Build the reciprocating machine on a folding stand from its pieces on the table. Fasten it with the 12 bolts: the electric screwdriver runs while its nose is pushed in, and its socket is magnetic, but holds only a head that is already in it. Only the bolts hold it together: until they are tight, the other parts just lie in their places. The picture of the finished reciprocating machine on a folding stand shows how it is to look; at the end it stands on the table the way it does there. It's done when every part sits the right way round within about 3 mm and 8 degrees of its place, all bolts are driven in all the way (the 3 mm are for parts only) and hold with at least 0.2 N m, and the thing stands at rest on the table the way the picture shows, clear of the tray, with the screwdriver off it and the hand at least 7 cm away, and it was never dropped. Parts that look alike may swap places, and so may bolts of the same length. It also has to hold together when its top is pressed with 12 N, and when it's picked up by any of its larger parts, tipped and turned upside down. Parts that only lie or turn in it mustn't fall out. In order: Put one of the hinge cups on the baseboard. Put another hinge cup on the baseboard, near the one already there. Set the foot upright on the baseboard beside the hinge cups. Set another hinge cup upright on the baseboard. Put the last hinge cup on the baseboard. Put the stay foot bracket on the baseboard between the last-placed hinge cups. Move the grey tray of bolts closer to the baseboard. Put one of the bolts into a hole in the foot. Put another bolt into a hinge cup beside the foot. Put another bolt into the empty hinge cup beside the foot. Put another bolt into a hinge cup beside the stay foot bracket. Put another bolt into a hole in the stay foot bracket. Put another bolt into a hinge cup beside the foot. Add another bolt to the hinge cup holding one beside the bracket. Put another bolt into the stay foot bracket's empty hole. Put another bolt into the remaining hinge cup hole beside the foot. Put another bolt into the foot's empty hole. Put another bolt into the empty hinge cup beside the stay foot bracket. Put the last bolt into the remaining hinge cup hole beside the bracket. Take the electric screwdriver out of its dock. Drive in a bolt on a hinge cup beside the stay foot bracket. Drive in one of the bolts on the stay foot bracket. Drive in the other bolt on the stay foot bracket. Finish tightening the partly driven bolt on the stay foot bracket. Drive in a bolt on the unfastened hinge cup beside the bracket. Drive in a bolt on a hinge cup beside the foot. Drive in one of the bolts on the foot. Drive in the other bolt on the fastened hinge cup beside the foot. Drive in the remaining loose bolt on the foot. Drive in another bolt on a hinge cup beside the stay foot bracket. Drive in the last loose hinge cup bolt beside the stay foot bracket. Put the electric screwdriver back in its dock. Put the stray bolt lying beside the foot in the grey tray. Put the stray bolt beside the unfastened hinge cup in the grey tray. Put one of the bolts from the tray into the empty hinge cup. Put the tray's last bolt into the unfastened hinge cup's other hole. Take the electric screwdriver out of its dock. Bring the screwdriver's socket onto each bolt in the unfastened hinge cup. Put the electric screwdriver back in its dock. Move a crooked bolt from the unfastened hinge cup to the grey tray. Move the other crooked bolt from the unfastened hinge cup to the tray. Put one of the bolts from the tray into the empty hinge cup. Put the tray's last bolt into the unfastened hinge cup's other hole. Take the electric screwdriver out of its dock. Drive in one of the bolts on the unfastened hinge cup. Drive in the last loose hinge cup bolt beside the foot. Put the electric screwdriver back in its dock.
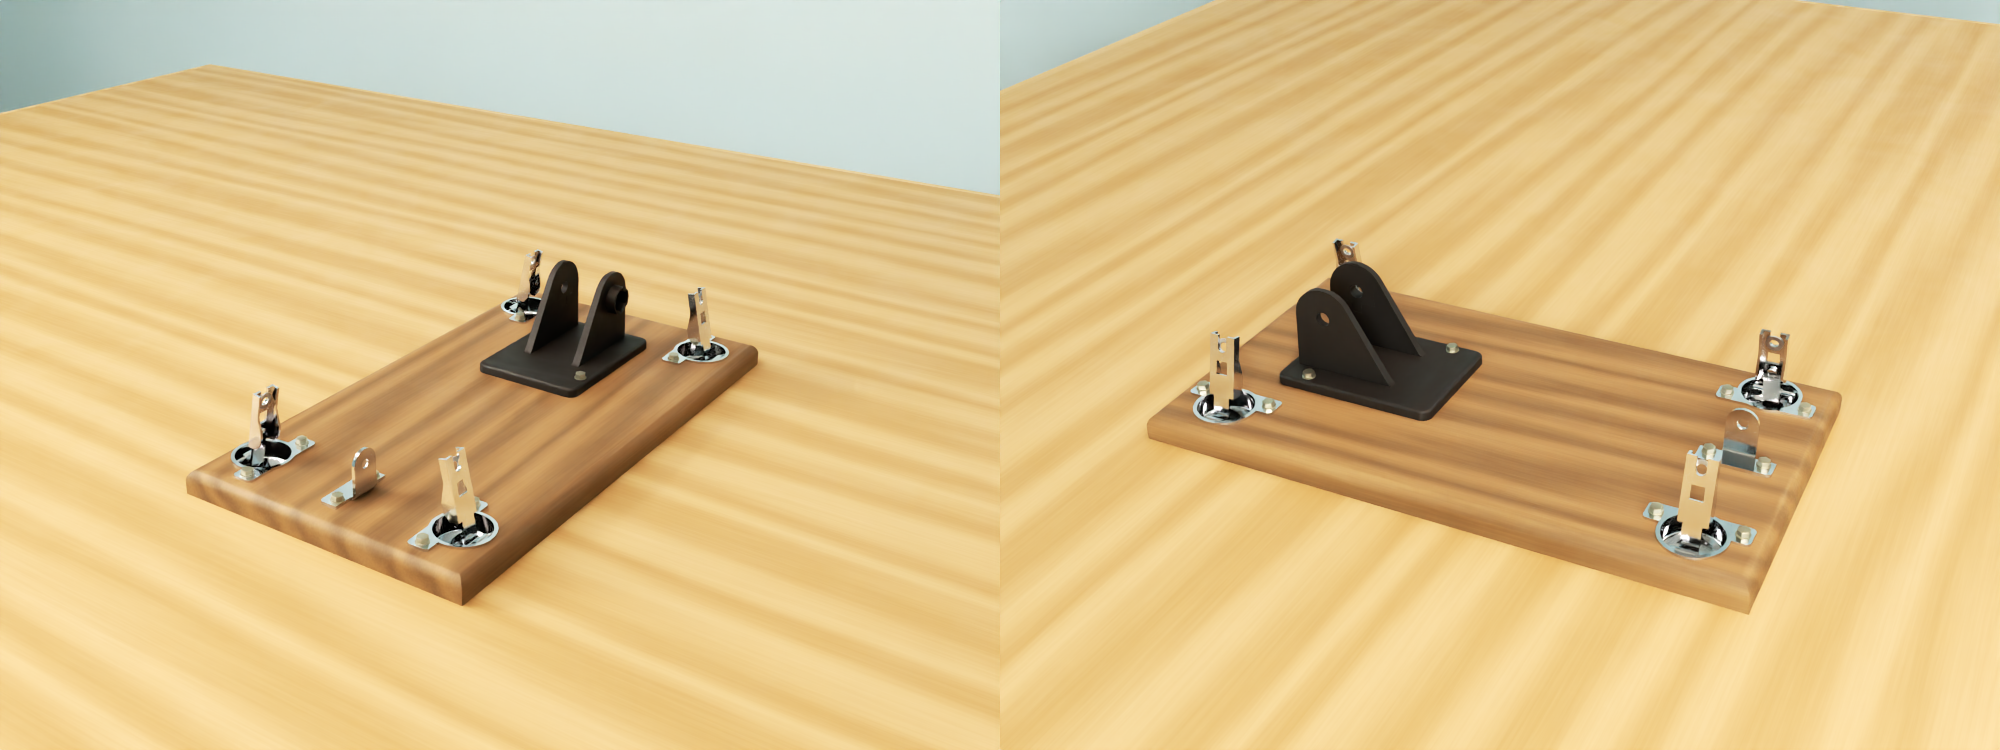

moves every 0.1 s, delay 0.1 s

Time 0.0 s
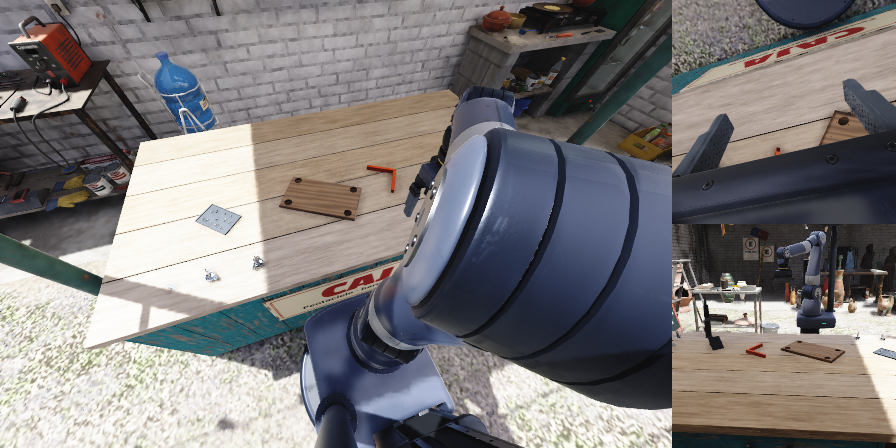C555 R554611339500600499405500470110e520528266

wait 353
R498498500
R493493500
R485493499500499500500
R476497499500497500500
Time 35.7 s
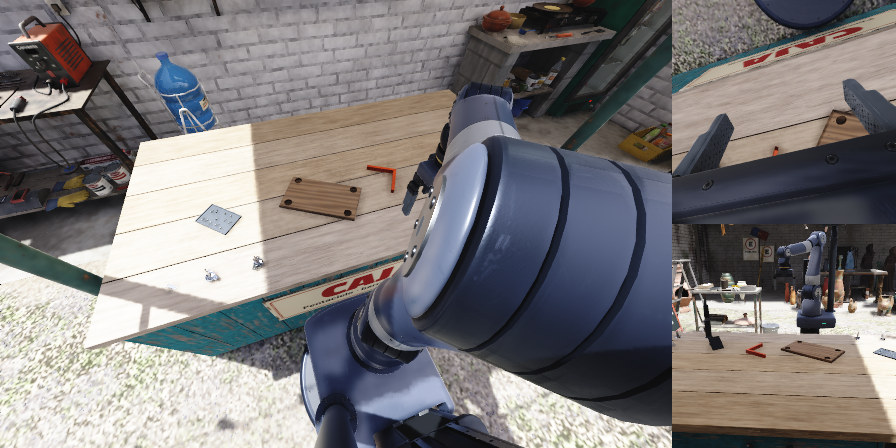C555 R551609338500600499405500469110e519528264

R467503499500494500500
R460508499500491500500
R455513499500489501460
R452515499500487501460
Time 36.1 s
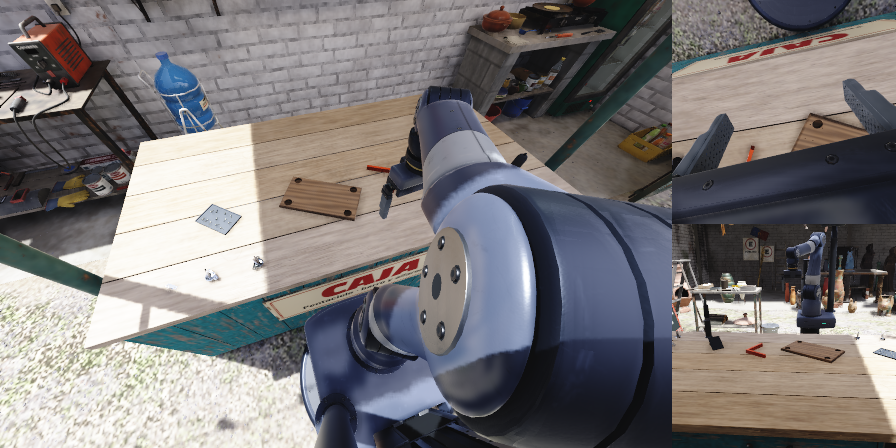C555 R536611338501600499409500460110e521529259

R451517499500486501460
R452518499500486501460
R452518498500486501466
R453518498500485501500
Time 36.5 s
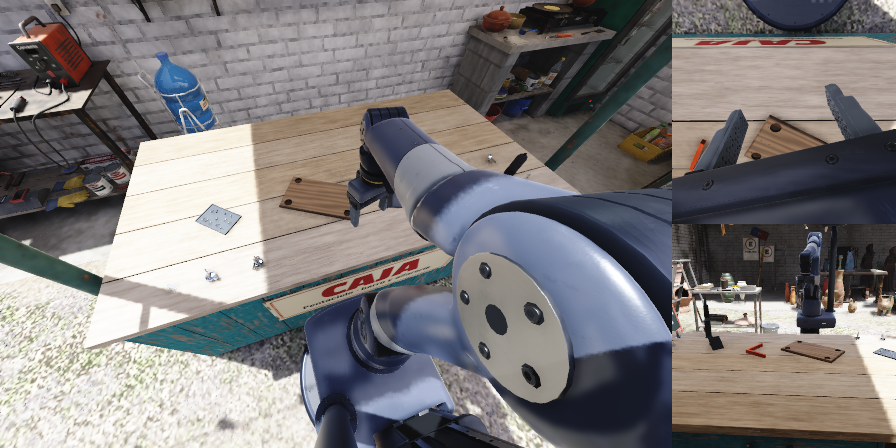C555 R515618337501600499419500442074e526529259

R453520498500485501500
R454521499500485501500
R453522499500485501500
R454522499500485501500
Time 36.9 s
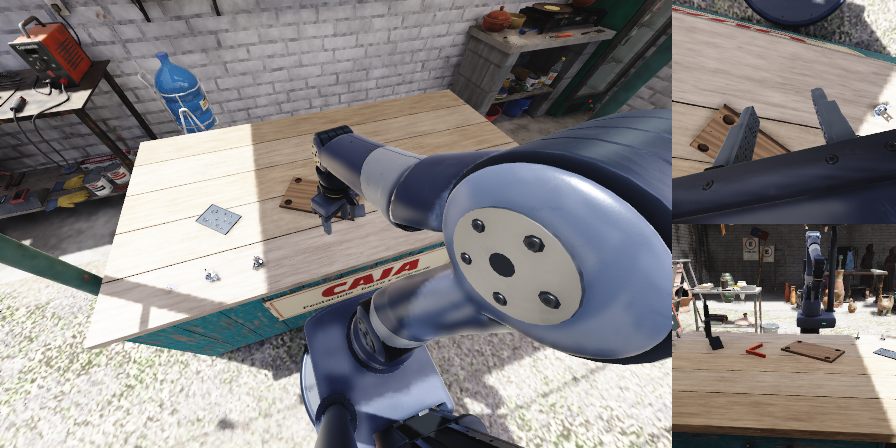C555 R495627336501600499434500425054e527528269

R453522498500485501500
R454521498500486501500
R454522498500485501500
R455523499500485501500
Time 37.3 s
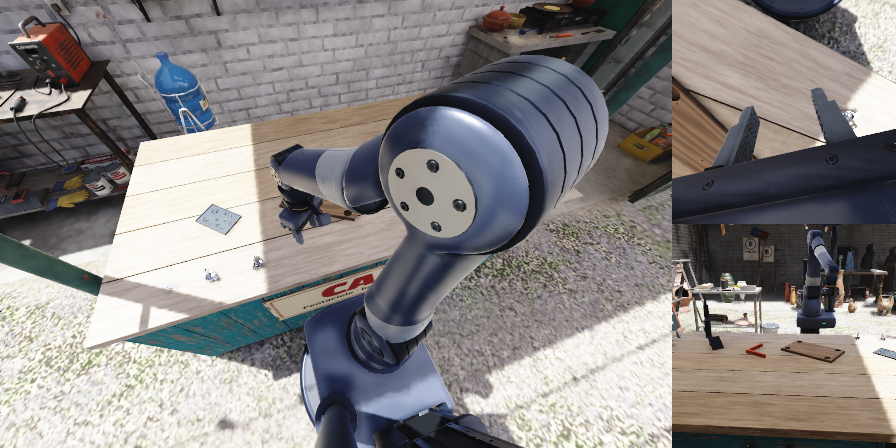C555 R475636335502600500452500412054e520528282

R456524499500486501500
R457524499500486501500
R457525498500486501500
R457525498500487501500
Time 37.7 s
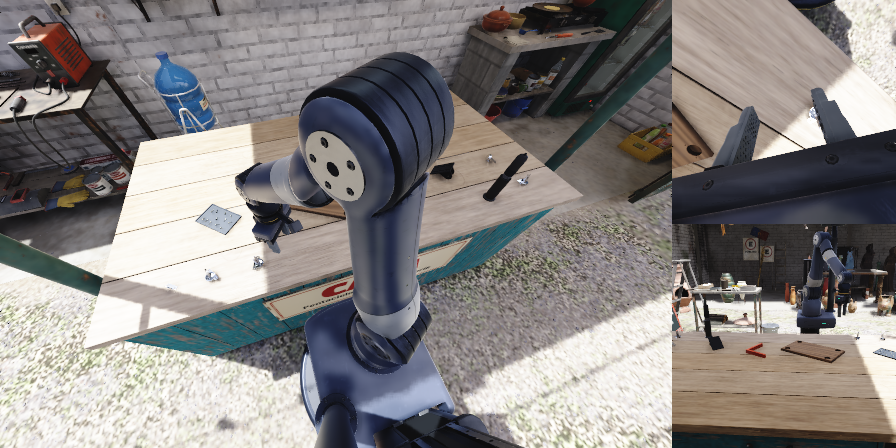C555 R456647335502600500472500404054e505531293

R458526499500488501500
R463525499500489501500
R469522499500491501500
R476519500500495501500
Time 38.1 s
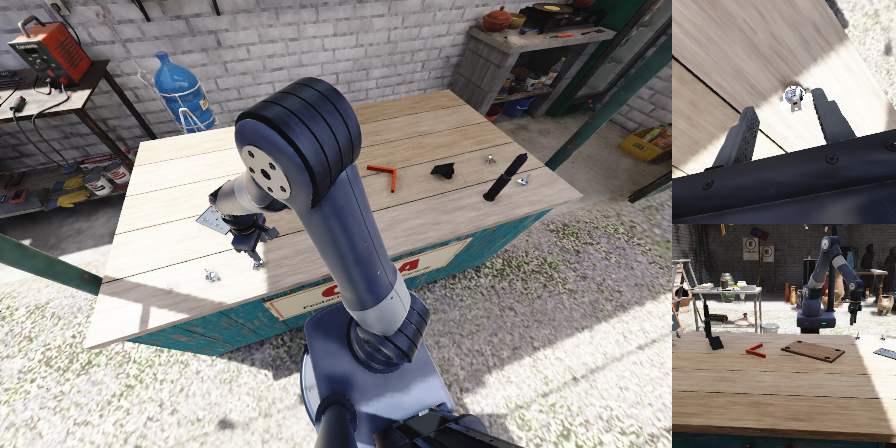C555 R439658334501600500489500401054e489538300

R483517500500497501500
R491513500
R496508500
R499503500
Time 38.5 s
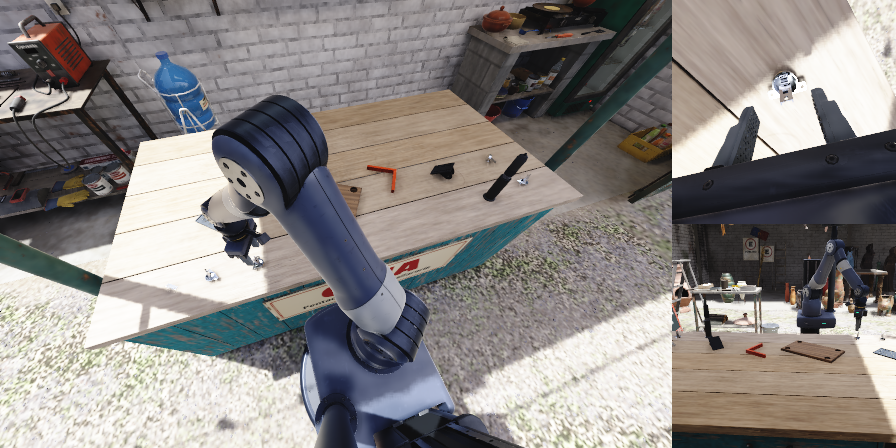C555 R432665334501600500493500400054e481544303

hold
hold
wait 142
R501500500500500500473
R500504500
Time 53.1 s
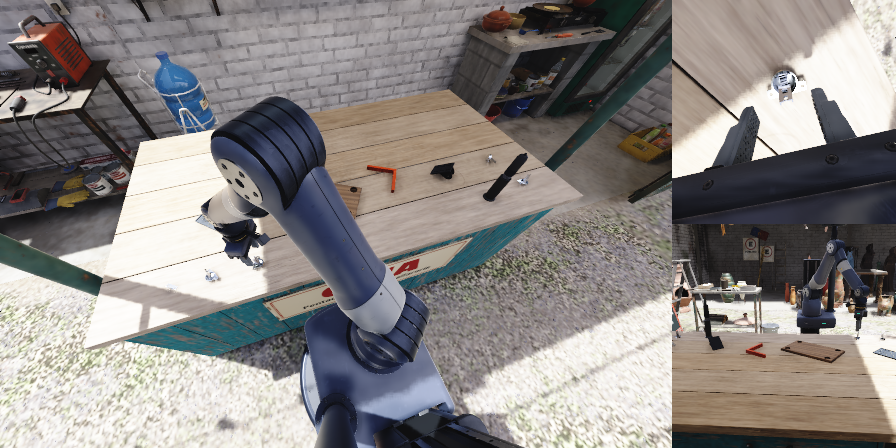C555 R432665334501600500493500400054e480544304

R500511499
R500515499
R501515499
R501512499
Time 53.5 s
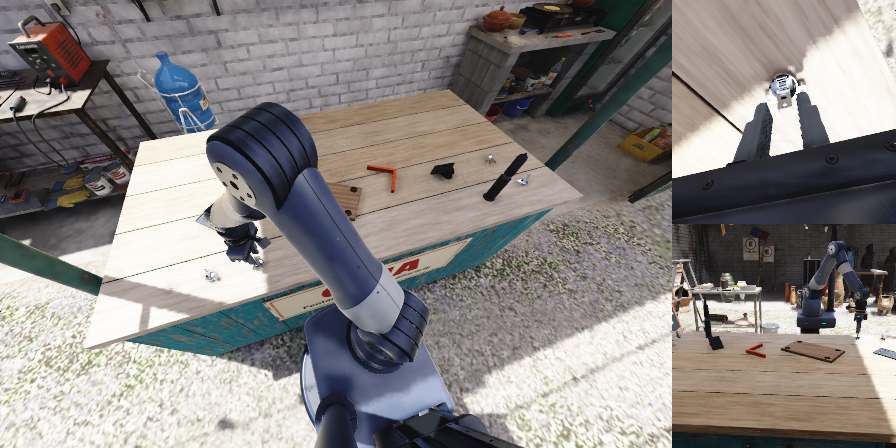C555 R431671334501600500493500400027e477547306

R501511499500500501500
R501509500
R501508500
R501505500
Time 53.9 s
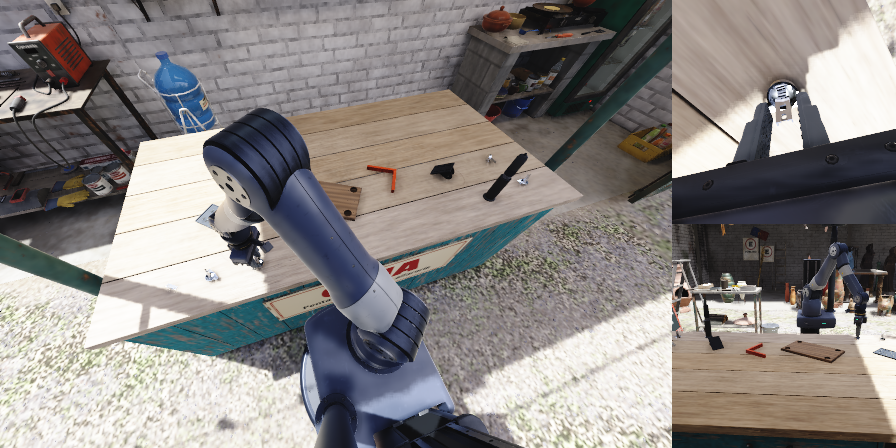C555 R431675333500600500493500400027e475549307

R501503500
hold
hold
R501499500500501500473
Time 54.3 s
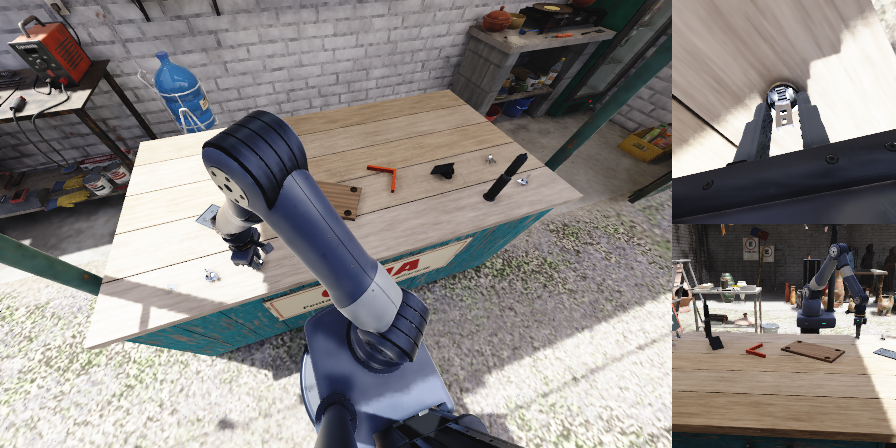C555 R431677334500600500493500400027e474550307

hold
hold
hold
hold
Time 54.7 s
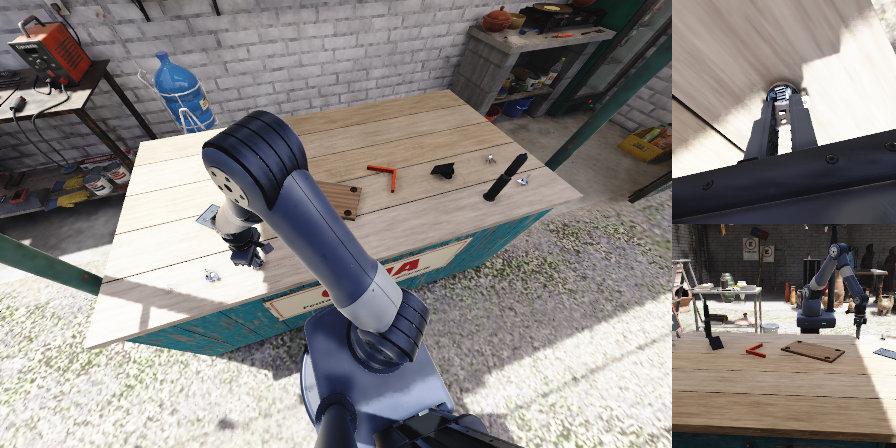C555 R431677334500600500492500400013e474550307

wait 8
R501496500
R501490502
R503484508500501500500
R505480516500505500500
R506481521500509500500
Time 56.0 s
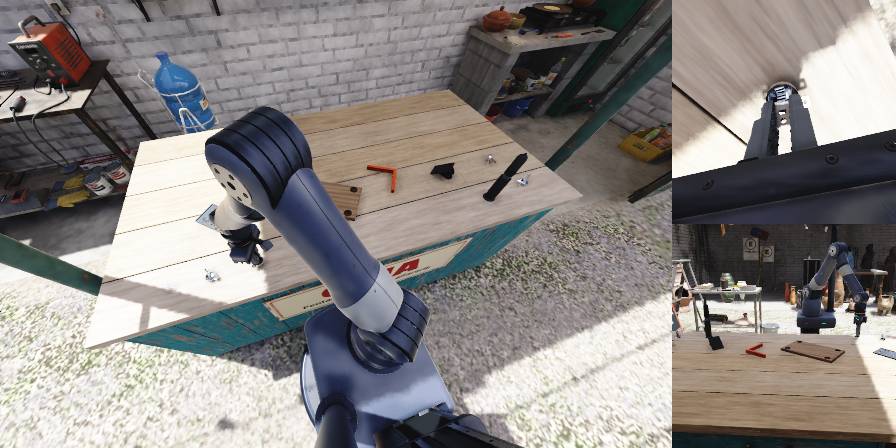C555 R432673335500600500491500400013e476548307

R507484524500514500500
R507488524500516500500
R508491524500517500500
R507493524500518500500
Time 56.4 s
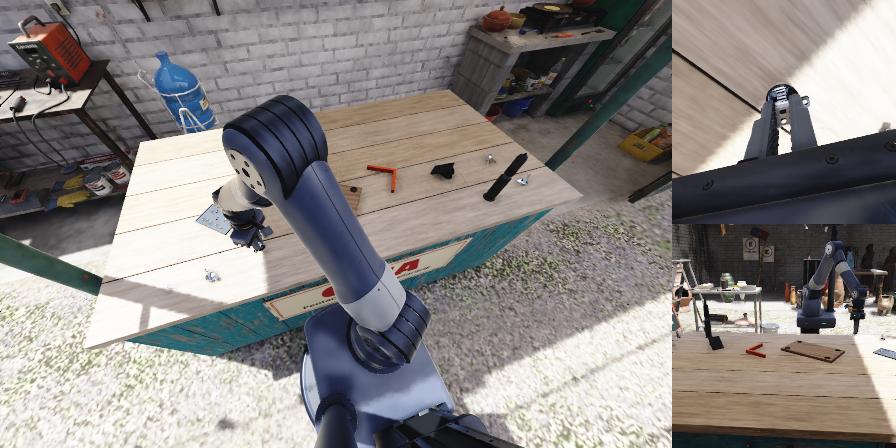C555 R434666345500600499473500404013e481546310

R507494522500518500500
R507495521501517500500
R507495522501517500500
R507496522500518500500
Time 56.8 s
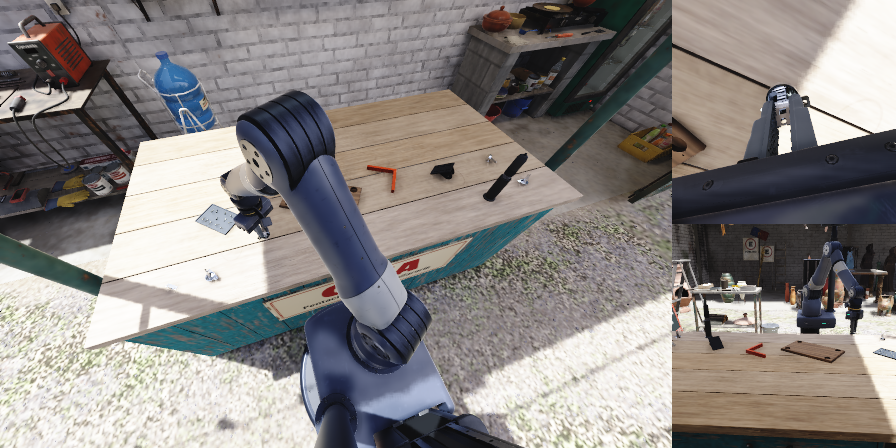C555 R437664355500600500448500415013e483547314

R507497521500518500500
R507498521500518500500
R507497521500517500500
R507498521500517501500
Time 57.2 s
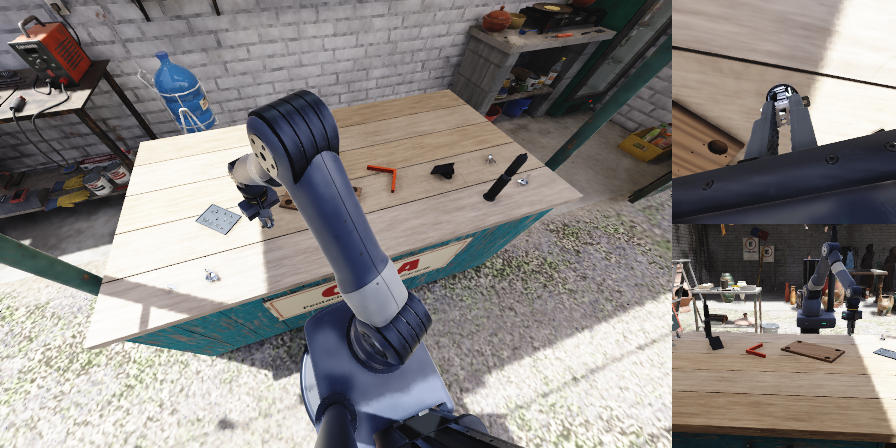C555 R439662365500600499427500432013e484549318

R507499519501517500500
R507499520501518500500
R506499520500518500500
R507499521500518501500
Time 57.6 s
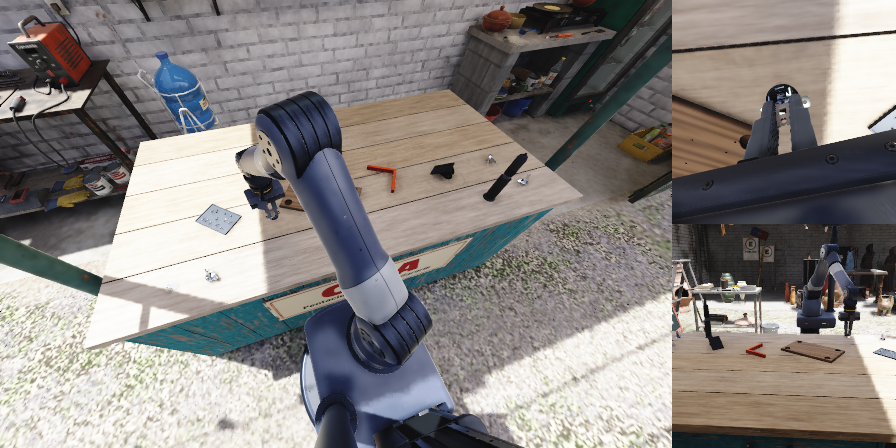C555 R442662374500600500412500453013e485551322

R507500520500517500500
R507501520500517500500
R506502520500518500500
R507502520500518500500
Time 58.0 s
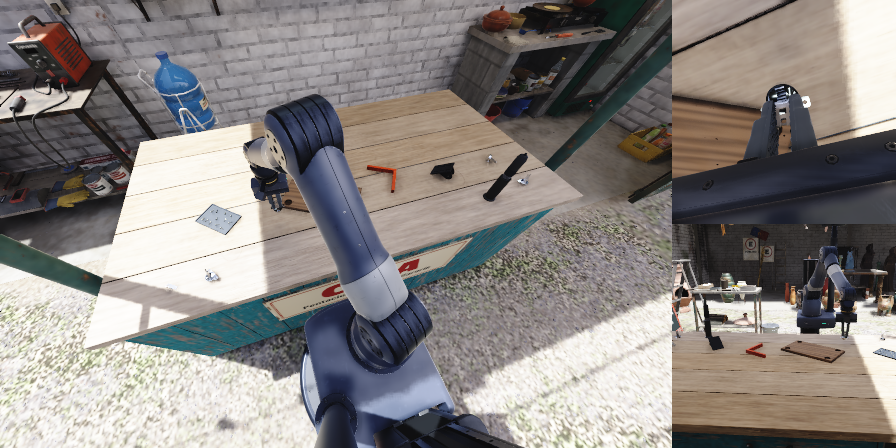C555 R444662383500600499402500479013e486555328

R507502521501517500500
R507504520501516501500
R507505519500516501500
R506507518500514500500
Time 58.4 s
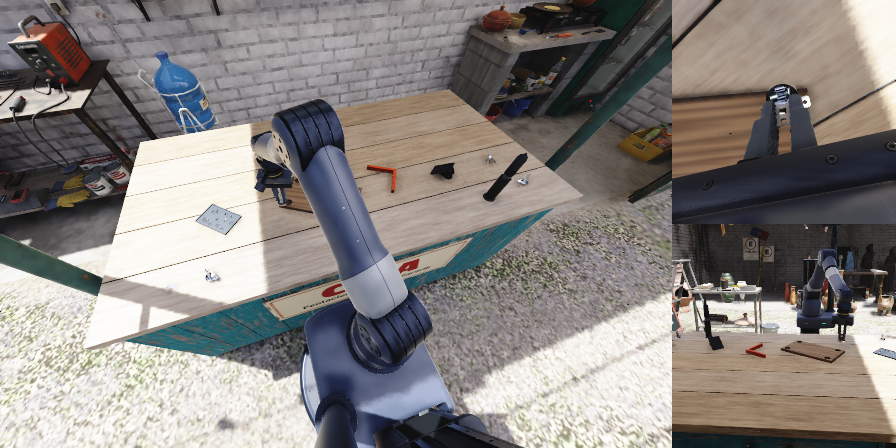C555 R447664392500600500400500505013e487559333

R505508517500511500500
R504509512500507500500
R503510508
R502507504501501500500
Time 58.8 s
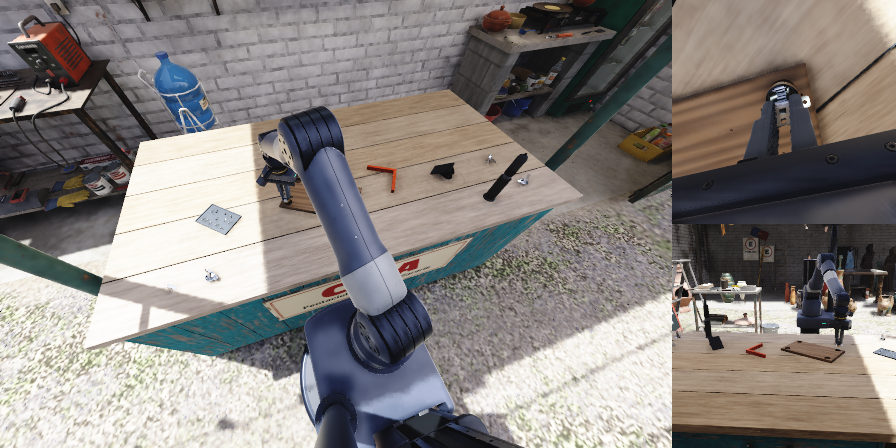C555 R449668400500600499402500522013e487564338

hold
R501500499
hold
hold
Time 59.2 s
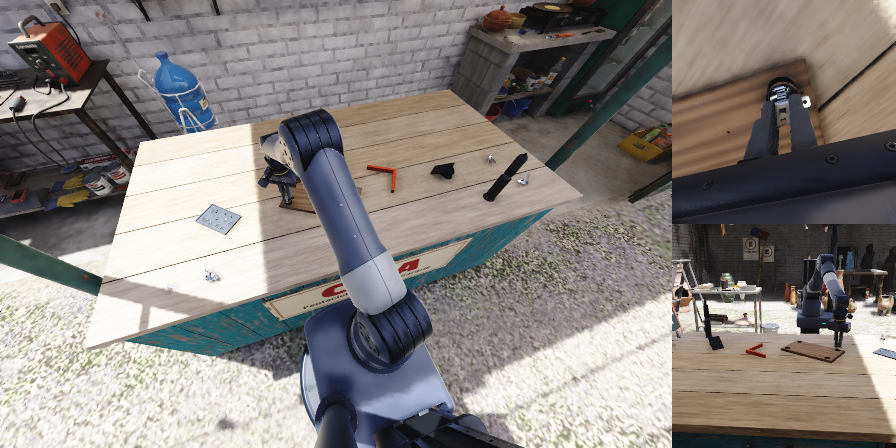C555 R449670401500600500403500523013e486566339

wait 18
R501501500498500501500
R502503500497500501500
R502504500497500501500
R501504499
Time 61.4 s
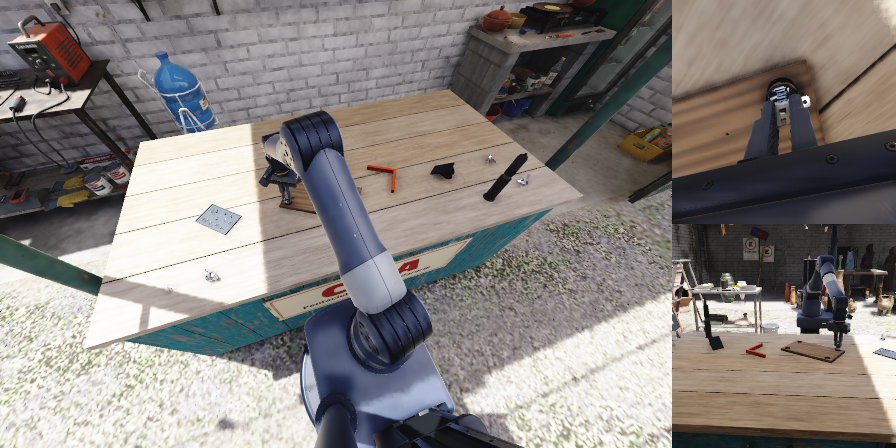C555 R449671401499600497403500523013e487567340

R501503499
R501502499
R500501500
R500501500
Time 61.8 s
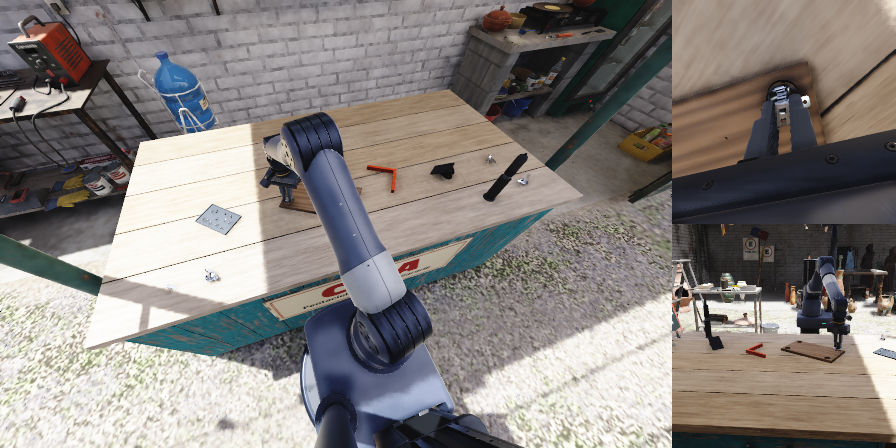C555 R450673401499600496403500523013e487568341

R501501499
R501501499501500499500
R501500500502500499500
R500501500502500500500
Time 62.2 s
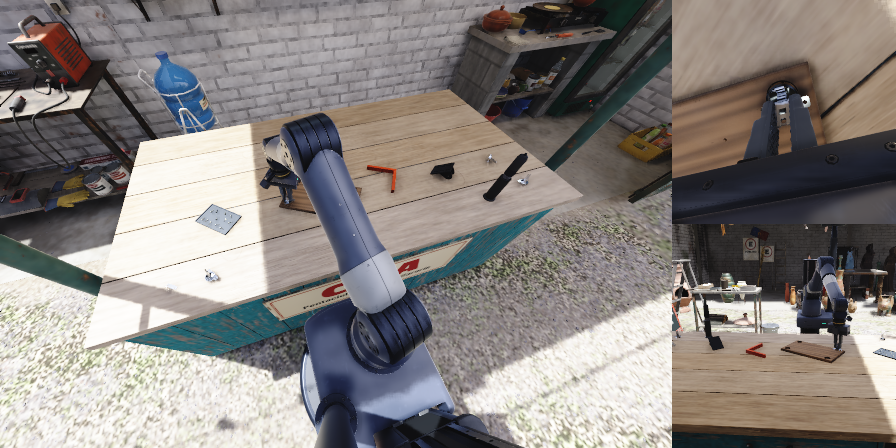C555 R449674401500600497403500523013e486569341

R501501500502500500500
R501502500502500500500
R501503500502500500500
R500504500
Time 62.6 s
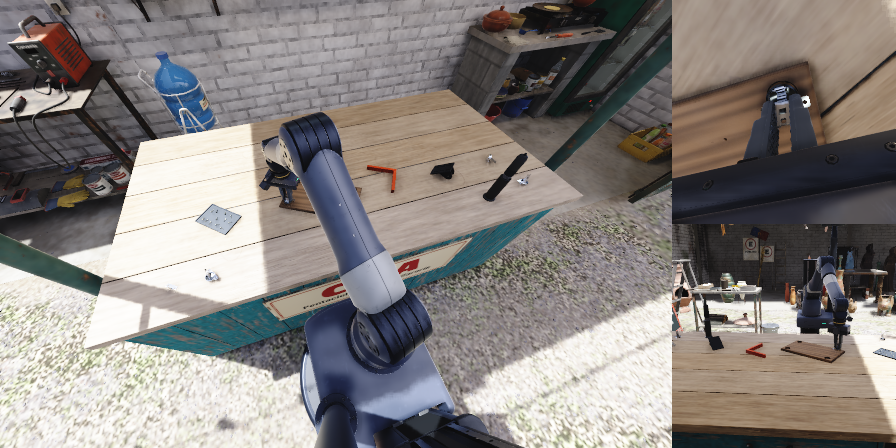C555 R449674401500600499403500523013e486568341

R501499500500500500500
R501499501
hold
R501499500501500500500
